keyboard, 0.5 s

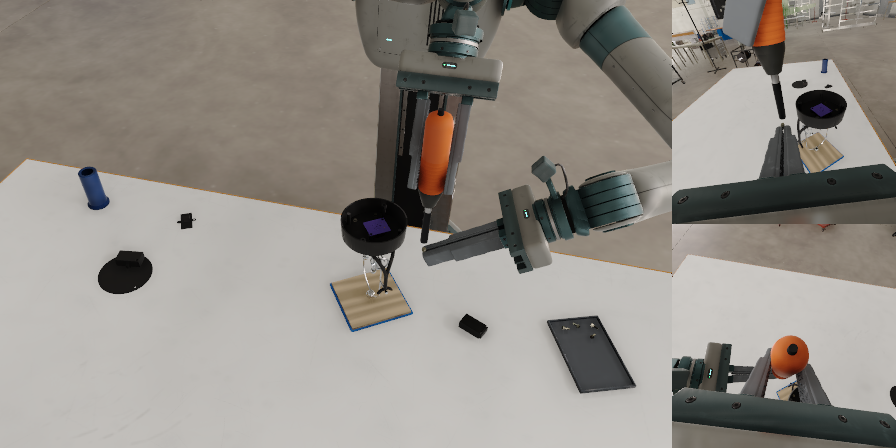R 125 497 613, -14 82 -55, -97 0 25, 36. L 144 647 622, -88 47 7, 8 0 100, 2. Base. Camera 1626, 0 68 73, 100 1 0

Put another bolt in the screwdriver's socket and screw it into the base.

R> x10 L> a2 w1 x2
